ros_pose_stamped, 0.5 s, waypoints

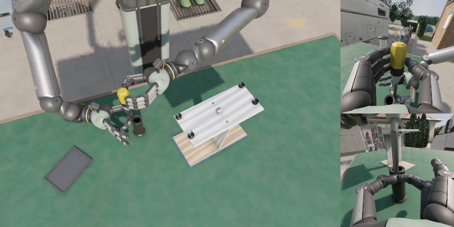R 434 -217 852, 46 89 3, 89 -46 -1, 0, tips 0 -9 128, 23 79 144, 0 5 130, -23 89 140. L 438 -214 1012, 30 -95 -2, -95 -30 4, 26, tips 0 24 145, 23 -20 146, 0 -20 146, -23 -20 147. Base. Camera 863 -233 1634, -46 18 -87, 33 94 2
right_pose: {position: {x: 0.4340, y: -0.2169, z: 0.8517}, orientation: {x: -0.597, y: -0.359, z: -0.613, w: 0.373}}
right_gripper: {position: 0.0000}
right_thumb: {thumb_x: 0.0000, thumb_y: -0.0089, thumb_z: 0.1276}
right_index: {index_x: 0.0230, index_y: 0.0786, index_z: 0.1445}
right_middle: {middle_x: 0.0000, middle_y: 0.0054, middle_z: 0.1295}
right_ring: {ring_x: -0.0230, ring_y: 0.0892, ring_z: 0.1400}
left_pose: {position: {x: 0.4383, y: -0.2135, z: 1.0120}, orientation: {x: 0.585, y: -0.412, z: 0.555, w: 0.424}}
left_gripper: {position: 0.0263}
left_thumb: {thumb_x: 0.0000, thumb_y: 0.0239, thumb_z: 0.1445}
left_index: {index_x: 0.0230, index_y: -0.0202, index_z: 0.1461}
left_middle: {middle_x: 0.0000, middle_y: -0.0200, middle_z: 0.1462}
left_ring: {ring_x: -0.0230, ring_y: -0.0198, ring_z: 0.1466}
base: {forward: 0.0000, left: 0.0000, turn_left: 0.000}

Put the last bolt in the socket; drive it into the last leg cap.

right_pose: {position: {x: 0.4349, y: -0.2154, z: 0.8525}, orientation: {x: -0.597, y: -0.359, z: -0.613, w: 0.373}}
right_thumb: {thumb_x: 0.0000, thumb_y: -0.0044, thumb_z: 0.1251}
right_index: {index_x: 0.0230, index_y: 0.0838, index_z: 0.1424}
right_middle: {middle_x: 0.0000, middle_y: 0.0020, middle_z: 0.1291}
right_ring: {ring_x: -0.0230, ring_y: 0.0926, ring_z: 0.1375}
left_pose: {position: {x: 0.4332, y: -0.2077, z: 1.0051}, orientation: {x: 0.566, y: -0.417, z: 0.574, w: 0.421}}
left_gripper: {position: 0.0115}
left_thumb: {thumb_x: 0.0000, thumb_y: 0.0004, thumb_z: 0.1353}
left_index: {index_x: 0.0230, index_y: -0.0074, index_z: 0.1420}
left_middle: {middle_x: 0.0000, middle_y: -0.0065, middle_z: 0.1416}
left_ring: {ring_x: -0.0230, ring_y: -0.0043, ring_z: 0.1410}
base: {forward: -0.0001, left: 0.0000, turn_left: 0.000}
